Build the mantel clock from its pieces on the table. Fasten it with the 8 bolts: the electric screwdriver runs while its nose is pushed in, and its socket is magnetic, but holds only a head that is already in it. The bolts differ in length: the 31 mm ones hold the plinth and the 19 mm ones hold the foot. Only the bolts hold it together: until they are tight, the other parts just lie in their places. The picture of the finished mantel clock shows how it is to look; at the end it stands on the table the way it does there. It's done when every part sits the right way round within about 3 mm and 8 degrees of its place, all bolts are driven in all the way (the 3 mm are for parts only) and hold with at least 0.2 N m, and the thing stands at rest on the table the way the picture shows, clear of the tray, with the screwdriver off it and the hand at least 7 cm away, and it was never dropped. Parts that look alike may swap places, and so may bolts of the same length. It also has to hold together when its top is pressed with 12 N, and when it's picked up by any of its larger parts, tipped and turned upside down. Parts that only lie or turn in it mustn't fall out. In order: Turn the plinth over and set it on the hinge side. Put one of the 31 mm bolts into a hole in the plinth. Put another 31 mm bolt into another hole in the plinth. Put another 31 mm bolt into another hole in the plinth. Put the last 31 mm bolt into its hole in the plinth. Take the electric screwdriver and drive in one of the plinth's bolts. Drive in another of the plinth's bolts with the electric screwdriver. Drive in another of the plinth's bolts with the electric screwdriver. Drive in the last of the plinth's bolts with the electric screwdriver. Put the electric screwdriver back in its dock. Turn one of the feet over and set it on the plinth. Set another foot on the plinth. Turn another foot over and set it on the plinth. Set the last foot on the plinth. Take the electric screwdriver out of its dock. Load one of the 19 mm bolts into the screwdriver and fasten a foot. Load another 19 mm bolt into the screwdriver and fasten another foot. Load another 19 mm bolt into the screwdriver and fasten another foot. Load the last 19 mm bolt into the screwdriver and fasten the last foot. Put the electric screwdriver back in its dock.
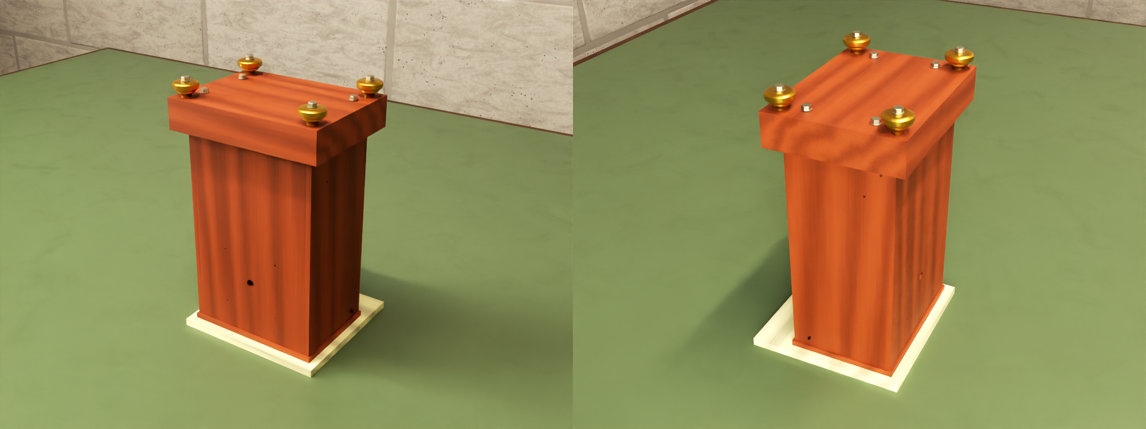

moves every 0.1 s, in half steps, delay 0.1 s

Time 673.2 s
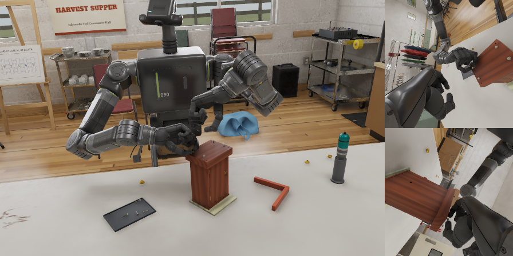C524 R498617461577526441561498579002t517535606i518560608m506543572r490541563l479540557e389629511 L503593443472586457584500446003t518466606i518440608m506456574r490460566l478461560e562591505

Rm500500502r500500502
Rr500500502l500500502
Rr500500502
hold
hold
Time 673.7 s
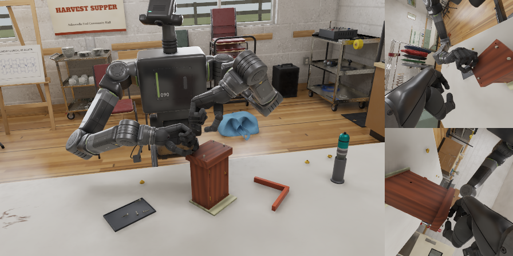C524 R498617461577526441561498579002t518535606i518560608m506543574r490541566l478539559e389629511 L503593443472586457584500446003t518466606i518440608m506456574r490460566l478461560e562591505

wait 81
L501498503
R498494504 L506498505500498500500
R497488505 L516500508503496499500
R495478506501502503500 L532500516503492499500
R492470507503502504500 L550502526504488502500
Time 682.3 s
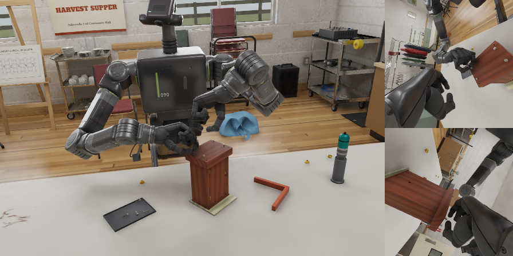C524 R497616462577526441561498579002t518535606i518560608m506543574r490541566l478539559e388629511 L505593444473586458585501447003t518466606i518440608m506456574r490460566l478461560e563591506

R508472502506506510500e498468474 L571502536508480502500
R528482494513514518500t500502500i500497500 L586504546513472502500
R540498487519520523500t500501499i500498499 L593502552514466503500
R541512485520522526500t501505498i501495497m500500498r500500498l501500499 L596504554516464504500
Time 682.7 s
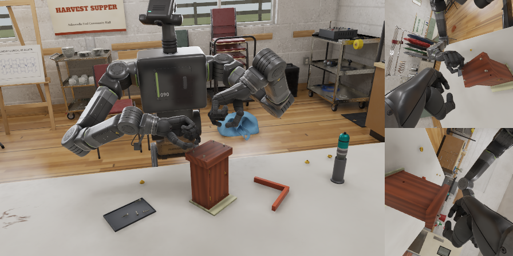C524 R500612461569537438567498574000t518535606i518558608m506543574r490541566l478539559e389622505 L521594452479589459593505463003t518466606i518440608m506456574r490460566l478461560e575596513

R529518492515516519500t501508496i502492495m500500497r500500497l501500497 L594500553518460505500
R510522498506508510500t501509496i501492496m500500497r500500497 L593498555521456504500
R499518502t500506497m500500497r500500497l501500497 L590496553521454504500
R496508503t500503499i500497500m500500497r500500497l500500498 L591496551519454503500
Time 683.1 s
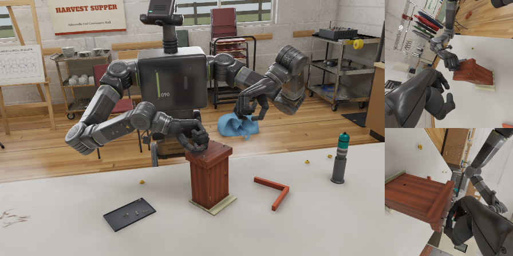C524 R505617459558550436574501567000t518541604i519553605m506543571r490540563l479539557e395618499 L542595463488593466599511494003t518466606i518440608m506456574r490460566l478461560e590600528

Rt499496502i499504503m500500502r500500502l500500502 L592498549521454504500e557488581
Rm500501503r500500502l500499503 L593500547521454504500
L596500545519454503500
Rm500500502r500500502l500500502 L597500543519456503500
